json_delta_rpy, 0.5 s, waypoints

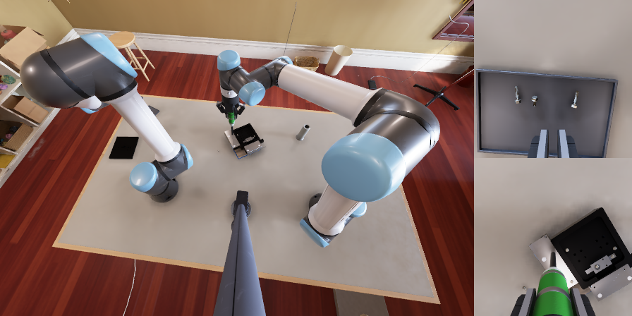R 415 98 223, 3 0 -100, 0 -100 0, 31. L 518 703 55, 0 0 -100, -95 33 0, 8. Camera -100 7 842, 42 5 -91, 12 -99 0

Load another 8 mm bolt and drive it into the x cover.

{"right": {"position": {"x": 0.2, "y": 0.0, "z": -6.4}, "rotation": {"roll": 0.5, "pitch": 0.1, "yaw": 0.0}, "grip": 0.00}, "left": {"position": {"x": 0.1, "y": 0.2, "z": -0.3}, "grip": 0.11}}
